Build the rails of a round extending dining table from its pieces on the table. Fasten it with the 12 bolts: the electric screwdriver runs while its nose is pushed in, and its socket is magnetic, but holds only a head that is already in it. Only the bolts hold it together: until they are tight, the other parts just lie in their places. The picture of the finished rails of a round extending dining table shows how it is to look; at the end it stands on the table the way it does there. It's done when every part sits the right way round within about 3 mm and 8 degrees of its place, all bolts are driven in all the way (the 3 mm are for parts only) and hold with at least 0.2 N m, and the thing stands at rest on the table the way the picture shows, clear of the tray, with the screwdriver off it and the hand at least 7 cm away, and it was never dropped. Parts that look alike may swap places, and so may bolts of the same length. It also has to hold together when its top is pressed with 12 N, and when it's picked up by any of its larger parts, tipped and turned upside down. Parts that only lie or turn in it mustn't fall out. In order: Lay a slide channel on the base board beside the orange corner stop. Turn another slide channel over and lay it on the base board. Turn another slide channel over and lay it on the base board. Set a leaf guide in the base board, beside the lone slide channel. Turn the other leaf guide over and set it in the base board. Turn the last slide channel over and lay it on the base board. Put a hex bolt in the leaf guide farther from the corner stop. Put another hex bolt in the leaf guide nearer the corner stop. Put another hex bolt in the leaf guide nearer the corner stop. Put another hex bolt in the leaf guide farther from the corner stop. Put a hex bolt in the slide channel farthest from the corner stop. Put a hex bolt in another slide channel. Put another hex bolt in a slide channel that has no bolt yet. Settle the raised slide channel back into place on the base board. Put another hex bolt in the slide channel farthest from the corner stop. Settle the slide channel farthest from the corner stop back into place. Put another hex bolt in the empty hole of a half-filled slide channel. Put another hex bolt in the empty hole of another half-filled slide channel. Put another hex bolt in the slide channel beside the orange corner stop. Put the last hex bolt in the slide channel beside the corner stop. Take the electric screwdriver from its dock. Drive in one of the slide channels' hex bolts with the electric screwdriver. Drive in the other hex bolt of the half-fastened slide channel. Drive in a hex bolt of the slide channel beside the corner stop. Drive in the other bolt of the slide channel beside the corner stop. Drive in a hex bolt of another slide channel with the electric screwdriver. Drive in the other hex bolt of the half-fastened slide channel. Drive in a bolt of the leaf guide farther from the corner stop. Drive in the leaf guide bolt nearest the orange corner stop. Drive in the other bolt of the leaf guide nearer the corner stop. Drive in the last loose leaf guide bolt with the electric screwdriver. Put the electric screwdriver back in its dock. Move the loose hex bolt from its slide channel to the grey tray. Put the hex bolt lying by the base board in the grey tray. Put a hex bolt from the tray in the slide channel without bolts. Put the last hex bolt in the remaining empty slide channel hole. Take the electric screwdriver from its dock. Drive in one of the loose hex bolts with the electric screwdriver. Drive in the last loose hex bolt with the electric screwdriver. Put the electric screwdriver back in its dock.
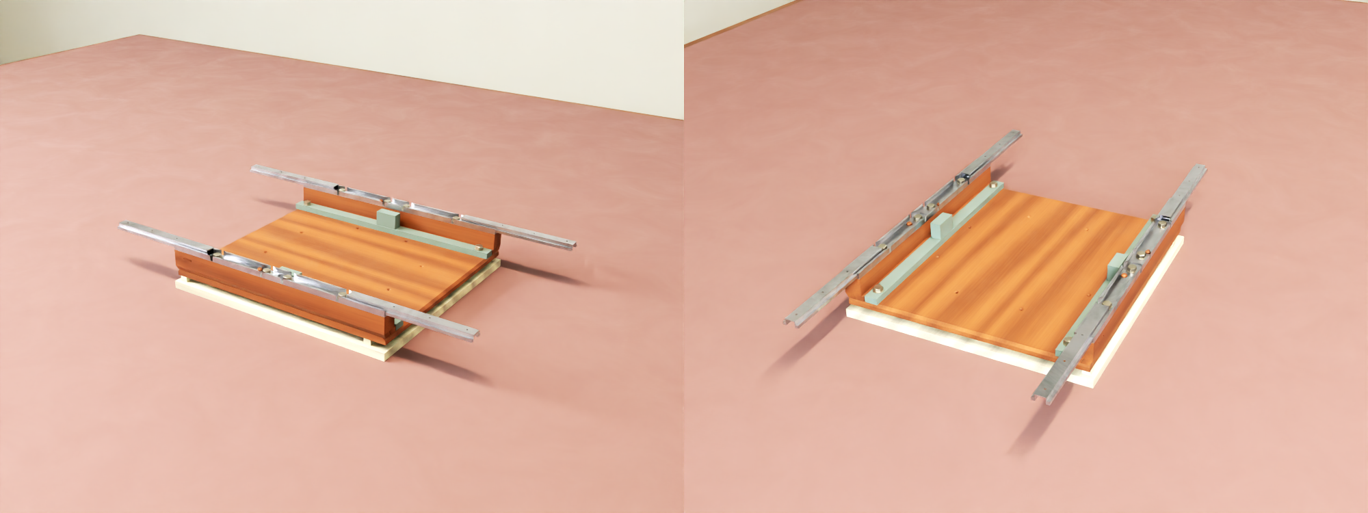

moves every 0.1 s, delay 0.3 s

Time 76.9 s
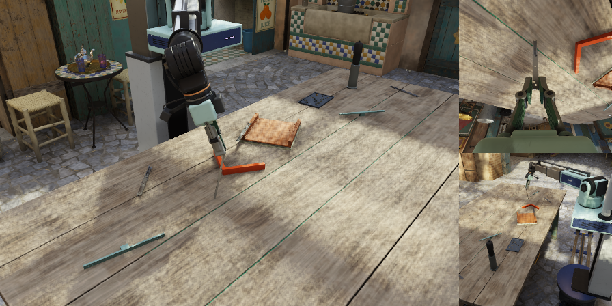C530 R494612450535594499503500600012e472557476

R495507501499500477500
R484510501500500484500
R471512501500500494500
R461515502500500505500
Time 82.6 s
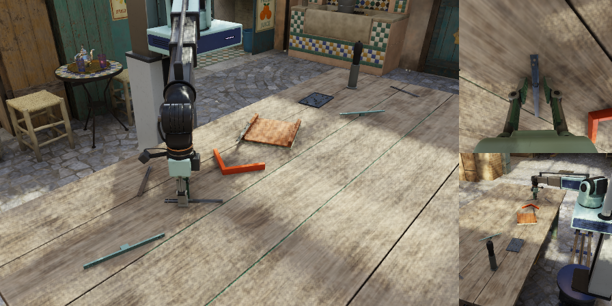C530 R469650451500600500503500600030e469588475

hold
hold
hold
hold
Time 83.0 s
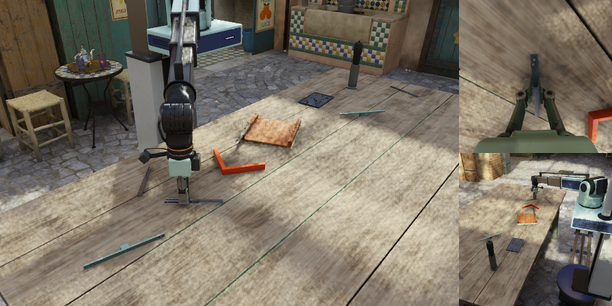C530 R470650451500600500503500600012e469588475

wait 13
R500498500
R501489501
R503476503500499500500
R508461510500497500500
R515455518500494500500
R526460530500490499500
R534473540500486499500
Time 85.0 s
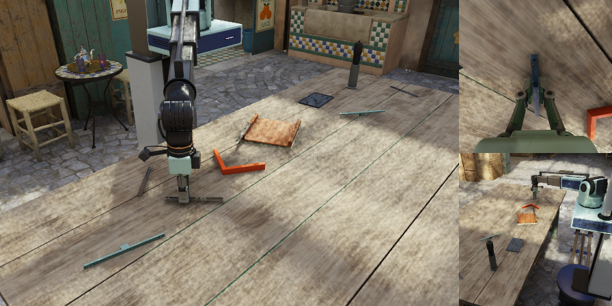C530 R470647451500600500503500600012e469585476

R540486547500484500500
R542494550500482500500
R543498551500482500500
R543499551501482499500
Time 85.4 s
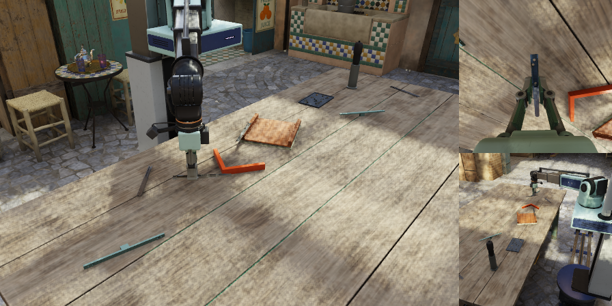C530 R477634459501600500493500600012e475574484

R544500551501482499500
R544500551501482500500
R545501551500482500500
R545500551500483500500
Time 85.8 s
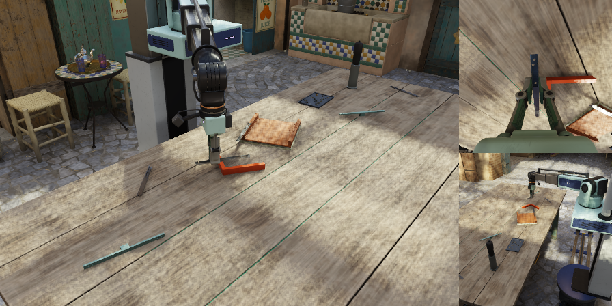C530 R491632476501600499473501596012e487572500

R545500551500483499500
R544500550500483499500
R544500550500482499500
R544500550500482500500
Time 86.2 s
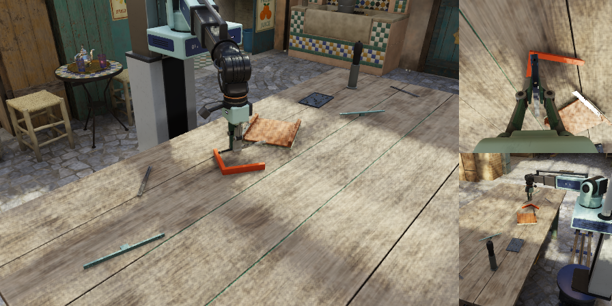C530 R507632494500600500452500588012e502572520

R544500550501482500500
R544500550501482500500
R544500550501482499500
R544500550501483499500
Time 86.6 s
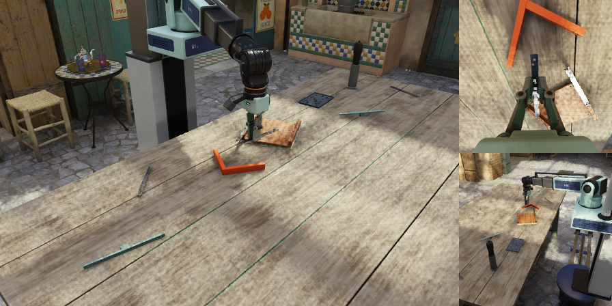C530 R520632509501600500437501578012e511572532

R544500551500483499500
R544500551500483499500
R543501551500482499500
R542501550501482500500
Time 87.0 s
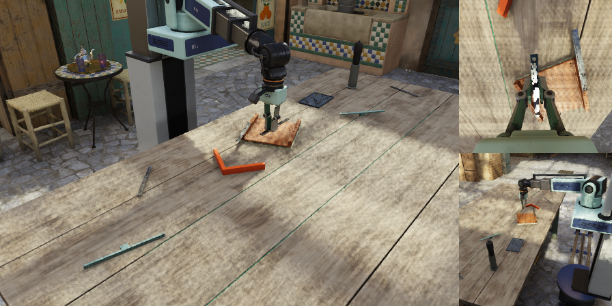C530 R535632525501600500423500563012e523571547

R540501547501483500500
R535504541501486500500
R527511532501489499500
R518517522501493499500
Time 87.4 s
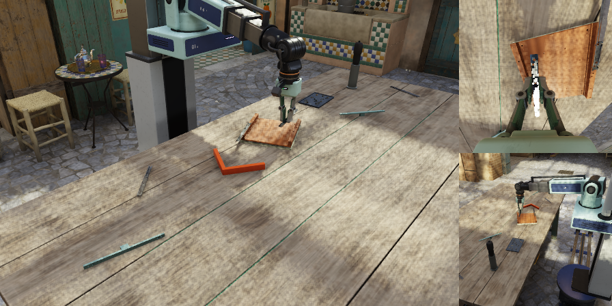C530 R549633542501600500412501547012e534572562

R510519512
R505516505
R502510501500499500500
hold
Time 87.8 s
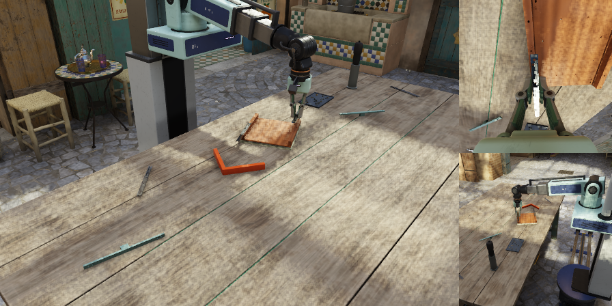C530 R559635554501600501406501534012e542574571

R500501500
hold
hold
hold
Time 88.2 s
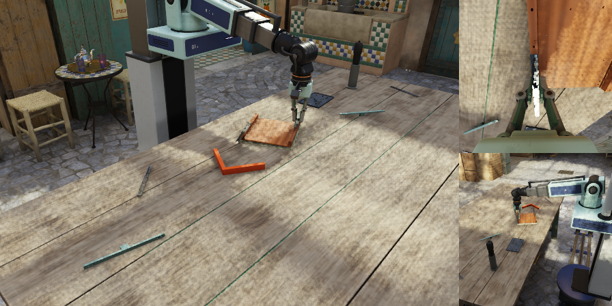C530 R561640555501600501405501532012e543577572

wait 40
R500501500
R500504500499501501500
R500506500
R501507500
R501506500
hold
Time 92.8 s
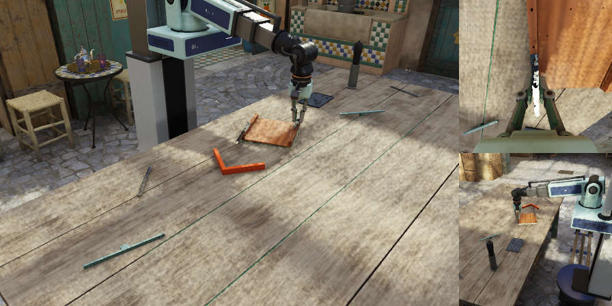C530 R560640555501600501405500532012e543578572

R500502500500500500514
R500501500500500500510
hold
hold
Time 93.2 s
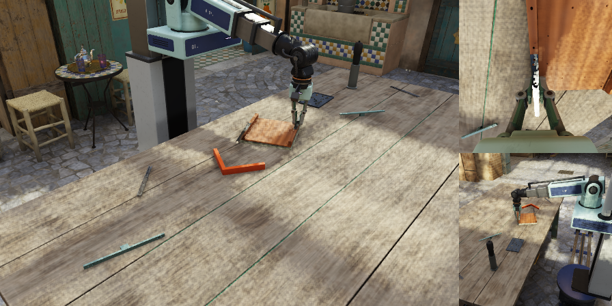C530 R561642555500600500406500533012e544579572

hold
hold
hold
hold
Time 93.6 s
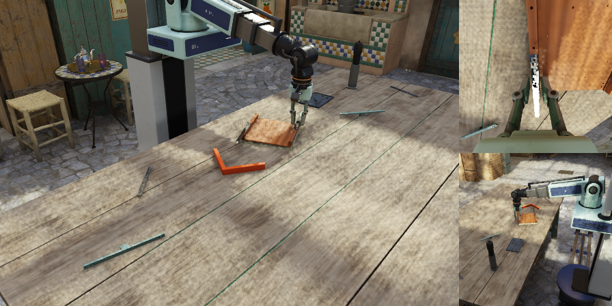C530 R561642555500600500406500533022e544579572

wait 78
R500495500
R499485499
R494476495499504501506
R484473488498510501500
R475477480497516501500
R468486475497520502500
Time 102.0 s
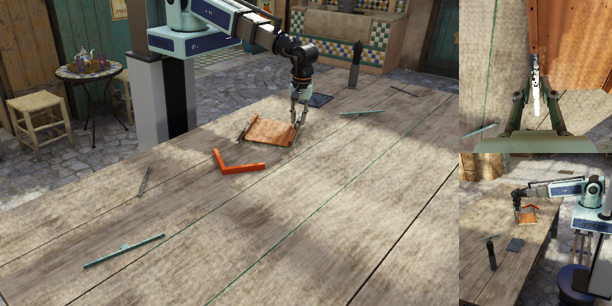C530 R561641555500600500406500533022e544578572

R465494472497523502500
R465499472497524503500
R465500471496524503500
R465500471496523503500
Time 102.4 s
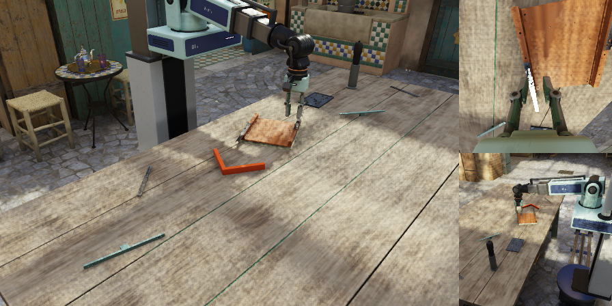C530 R554633550499600498411500546028e539572570

R464500471496523503500
R464500472497523503500
R463500472497524504500
R464500472497524504500
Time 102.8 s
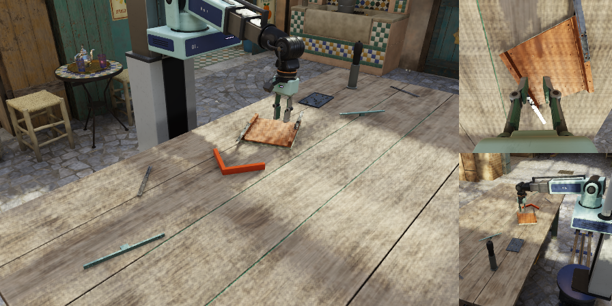C530 R542632540495600495427500568028e531572563

R464500471497523505500
R464500471498523504500
R464500471498523504500
R464500472499524504500
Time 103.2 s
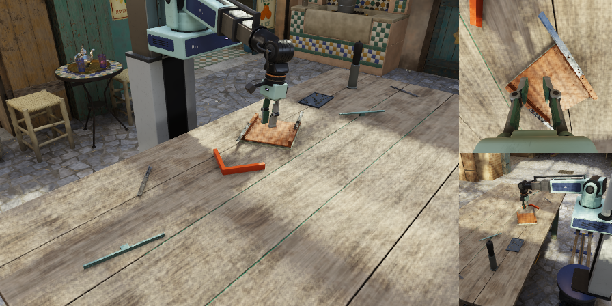C530 R530632531490599494448500585028e524572556

R464499473499524505500
R464500473499524505500
R465500472499523505500
R464500473499523505500
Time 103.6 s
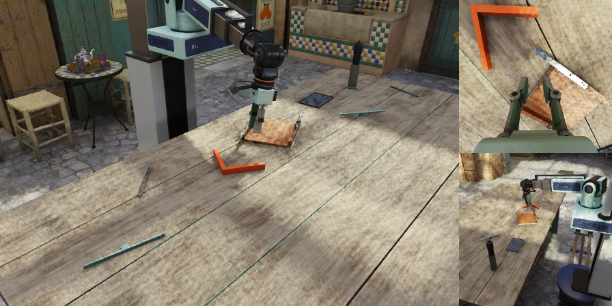C530 R519633522484599496472500596028e517572546

R464499472500523505500
R464499473500523505500
R465500472501523505500
R465500473501524505500
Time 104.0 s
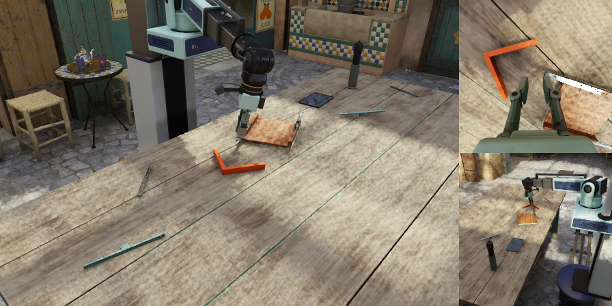C530 R507632513478598500499500600028e510573536

R465500472501524504500
R464500472501524504500
R464500472502523504500
R464500472502523504500
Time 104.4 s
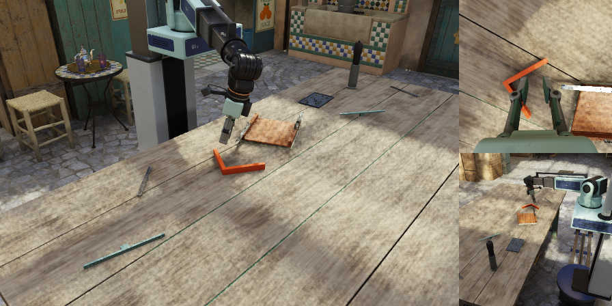C530 R495632504474596507525500597028e503574523

R464500472502523504500
R465500472502523504500
R466500472503523504500
R465499472503524504500
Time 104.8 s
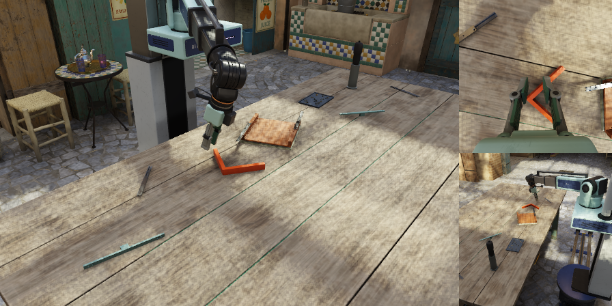C530 R483632495473595516551499586028e493575509

R465499472503524503500
R465499472503524503500
R465500473504523503500
R464500473504523503500
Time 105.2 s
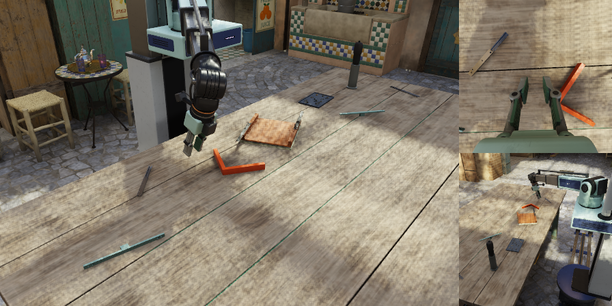C530 R472632485475593526572500570028e483576495

R465500473504523502500
R465499473504523502500
R465499472504523501500
R466499472504523501500
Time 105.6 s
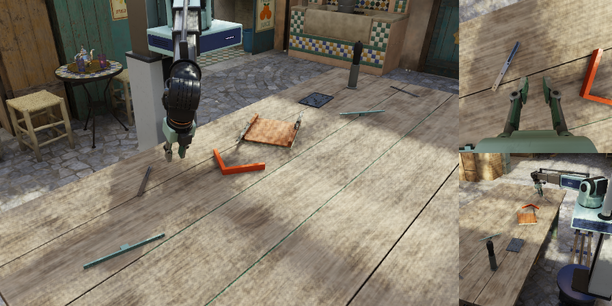C530 R460632476480591536588500548028e470577480

R466502473504523501500
R469507475504521501500
R473514479503518501500
R481522485502513500500
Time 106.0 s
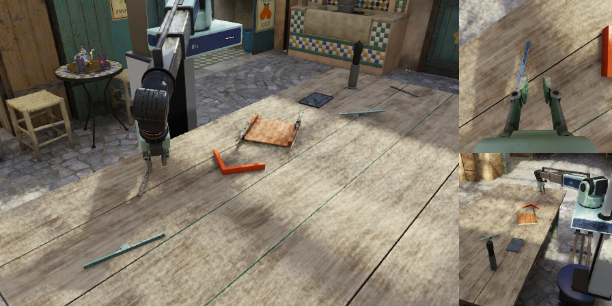C530 R447632466491589545598500520028e451578463

R489526491501508500500
R495525496
R498518498
R499510499
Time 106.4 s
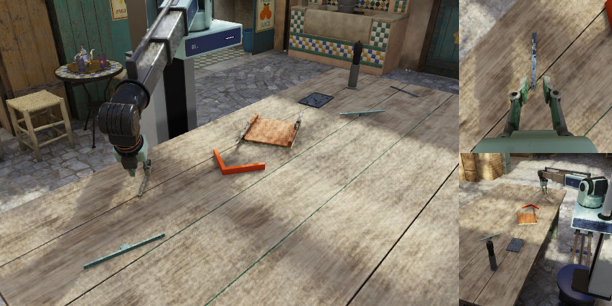C530 R439637460500587549600500500028e441584456

R500504500
hold
hold
hold
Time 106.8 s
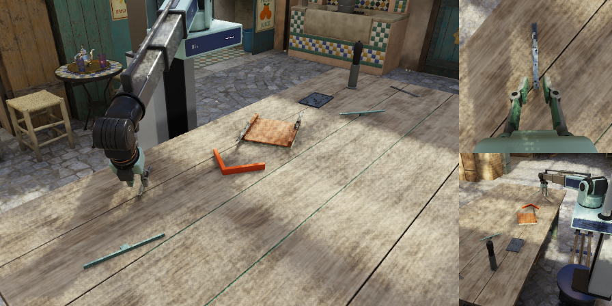C530 R438642459501587550600500498028e440588455

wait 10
R500504500
R500509500
R500514499
R500514499
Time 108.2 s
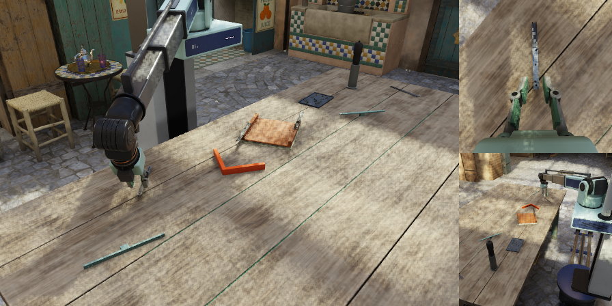C530 R438643459501587550600500498028e440589455

R500512499
R501509500
R501506500
hold
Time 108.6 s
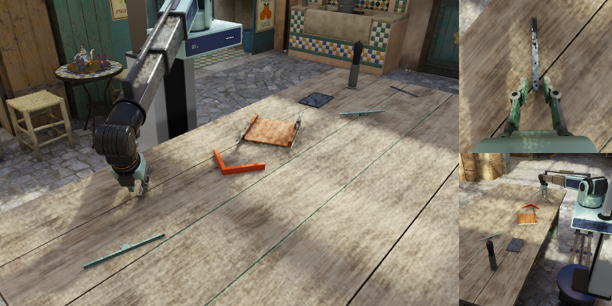C530 R438647459501587550600500498028e440593455

hold
R500501500500500500483
hold
hold
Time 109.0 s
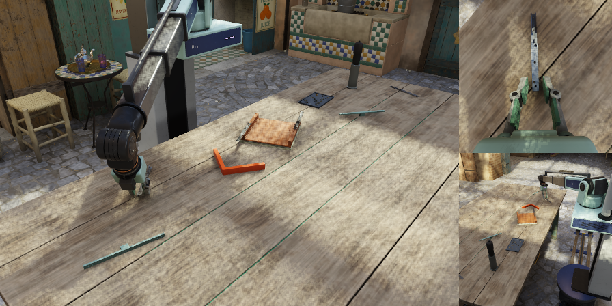C530 R438649459501587550600500498028e440594455

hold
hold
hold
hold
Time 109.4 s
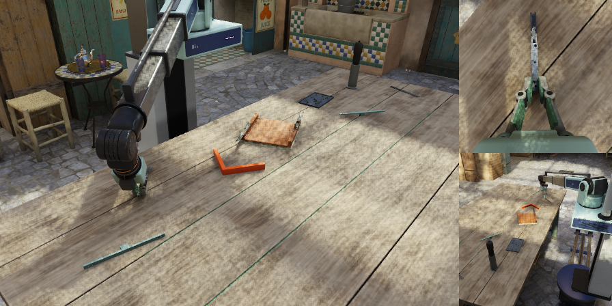C530 R438649459501587550600500498012e440594455

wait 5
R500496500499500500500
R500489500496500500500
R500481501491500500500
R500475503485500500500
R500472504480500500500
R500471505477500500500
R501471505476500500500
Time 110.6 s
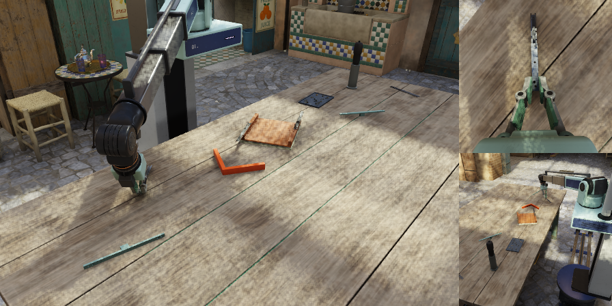C530 R438645459501589545600500498012e440588459

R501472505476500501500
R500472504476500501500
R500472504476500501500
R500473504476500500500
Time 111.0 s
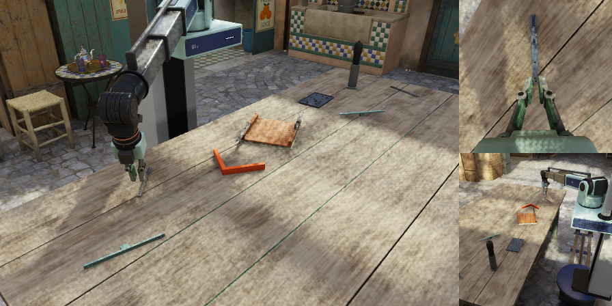C530 R438637460501597524600500498011e441578471

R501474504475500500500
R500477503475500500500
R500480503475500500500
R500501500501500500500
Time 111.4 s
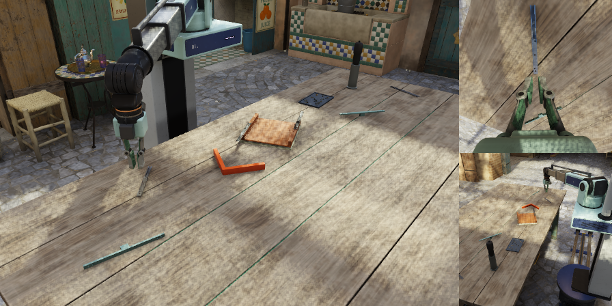C530 R439628462500600497600500498011e441568488

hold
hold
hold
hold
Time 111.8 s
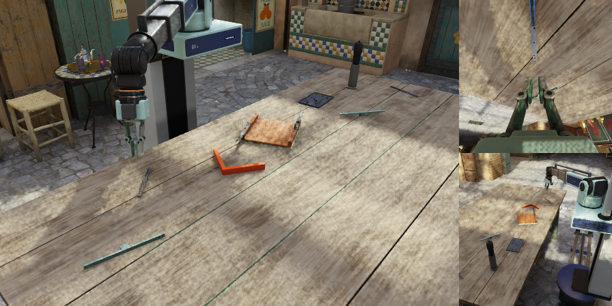C530 R439622463500597477600500498011e442565498

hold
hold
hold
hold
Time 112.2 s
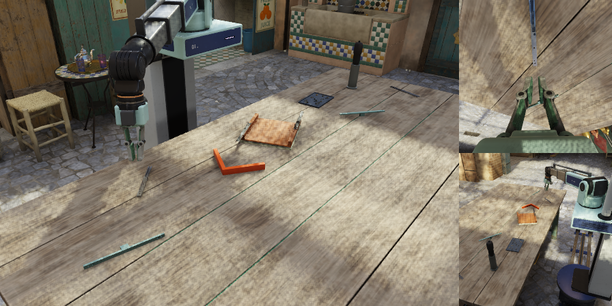C530 R439624462500599484600500498011e442565496

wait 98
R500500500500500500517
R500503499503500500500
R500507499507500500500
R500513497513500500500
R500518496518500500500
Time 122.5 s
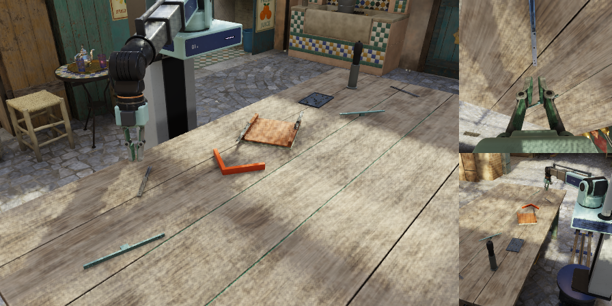C530 R439624462500599484600500498011e442565496

R500521496521500500500
R500522496523500500500
R500522496524500499500
R499522496524500499500
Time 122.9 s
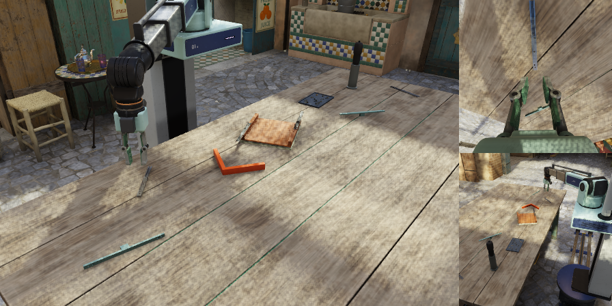C530 R439627461500600495600500498028e441568489

R499522496523500500500
R499520496521500500500
R500516496519500500500
R500514497516500500500
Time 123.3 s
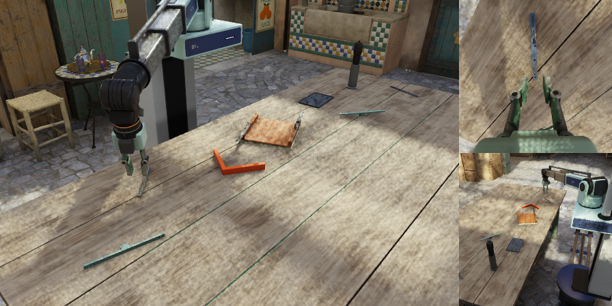C530 R439635460501597525600500498028e441578468

R500511498512500500500
R500508499509500500500
R500504499
hold
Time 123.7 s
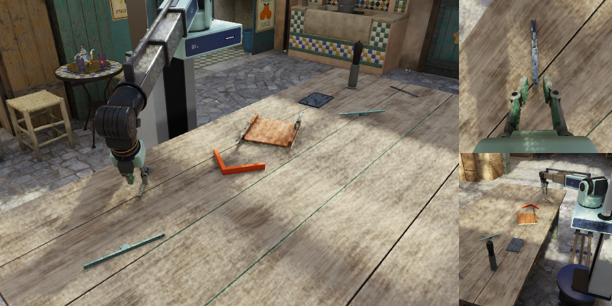C530 R438640459501590543600500498028e440585459

hold
hold
hold
hold
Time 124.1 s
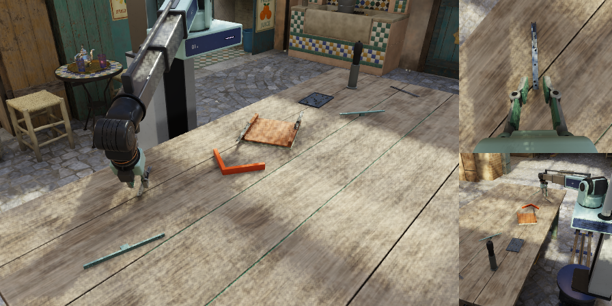C530 R438643459501587550600500498028e440589455

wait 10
R500505500
R499511500
R499515500
R499514499
R500511499
R500509499
hold
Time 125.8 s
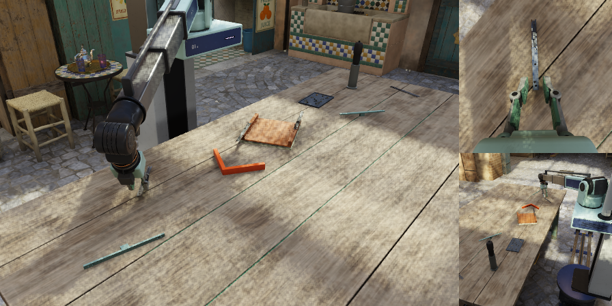C530 R438645459501587550600500498028e440591454

hold
hold
R500500500500500500483
hold
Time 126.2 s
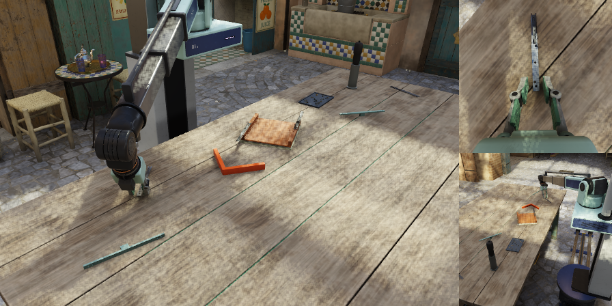C530 R438649458501587550600500498028e440594454

hold
hold
R500500500500500500497
hold
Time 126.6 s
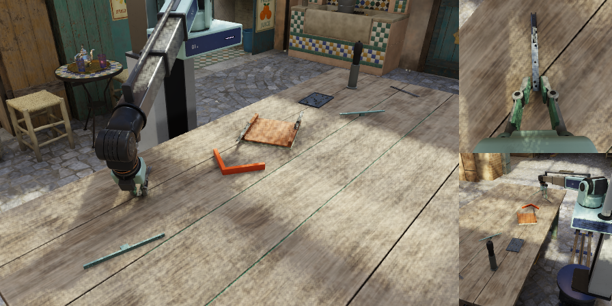C530 R438649458501587550600500498012e440594454

hold
R500500500500500500507
hold
hold
hold
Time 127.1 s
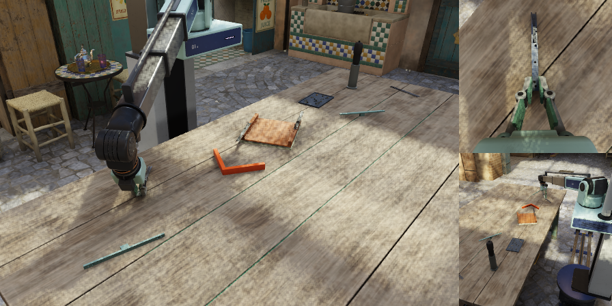C530 R438649458501587550600500498012e440594454

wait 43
R500496500498500500500
R500489501496500500500
R500480502490500500500
R500474503485500500500
R500472504480500500500
